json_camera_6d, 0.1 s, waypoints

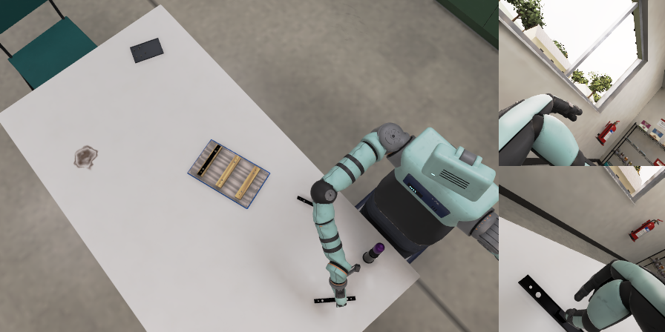R 348 514 1774, 5 34 94, 7 94 -34, 7, tips 13 25 104, 13 53 106, 5 36 62. L 1037 748 1534, -91 36 -21, -42 -79 44, 81, tips 13 10 103, 18 -89 104, 4 -90 105. Base. Camera 1909, -5 -34 -94
{"right": {"position": [0.348, 0.514, 1.774], "rotation": [0.997, -0.080, -0.020, 0.069, 0.937, -0.344], "gripper": 0.007, "thumb": [0.013, 0.025, 0.104], "index": [0.013, 0.053, 0.106], "middle": [0.005, 0.036, 0.062]}, "left": {"position": [1.037, 0.748, 1.534], "rotation": [0.002, -0.490, -0.872, -0.418, -0.792, 0.444], "gripper": 0.081, "thumb": [0.013, 0.010, 0.103], "index": [0.018, -0.089, 0.104], "middle": [0.004, -0.090, 0.105]}, "base": [0.000, 0.000, 0.000]}

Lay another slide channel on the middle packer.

{"right": {"position": [0.339, 0.528, 1.808], "rotation": [0.997, -0.076, -0.020, 0.065, 0.938, -0.340], "gripper": 0.007, "thumb": [0.013, 0.025, 0.104], "index": [0.013, 0.053, 0.106], "middle": [0.005, 0.036, 0.061]}, "left": {"position": [1.036, 0.748, 1.534], "rotation": [-0.003, -0.479, -0.878, -0.417, -0.797, 0.437], "gripper": 0.081, "thumb": [0.012, 0.011, 0.104], "index": [0.017, -0.090, 0.104], "middle": [0.003, -0.090, 0.105]}, "base": [0.000, 0.001, 0.000]}
